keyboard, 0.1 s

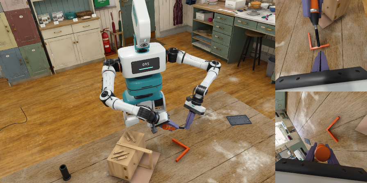R 145 894 949, 65 70 28, -76 60 26, 37. L 244 976 1036, -36 89 -29, -63 0 77, 2. Base. Camera 1854, -4 55 84, 100 8 0

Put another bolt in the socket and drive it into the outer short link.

R> x36 L> r1 x2
